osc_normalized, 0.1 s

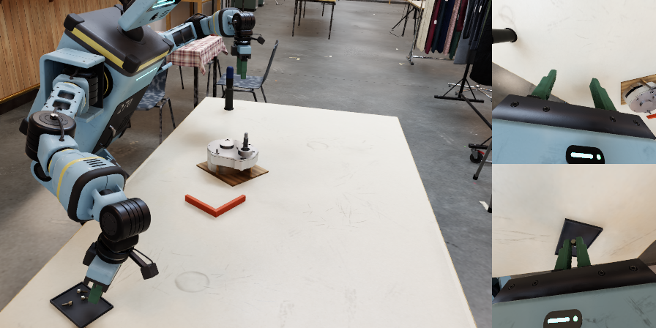R 359 -741 800, -37 -3 -93, 8 -100 0, 11. L 429 379 999, 0 0 -100, 42 -91 0, 64. Base. Camera 761 -1359 1446, -15 89 -44, 98 19 5

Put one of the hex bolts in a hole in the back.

[0.018, 0.105, 0.059, 0.035, -0.025, 0.024, 1.00, 0.000, 0.000, 0.000, 0.000, 0.000, 0.000, -0.17, 0.000, 0.000, 0.000]
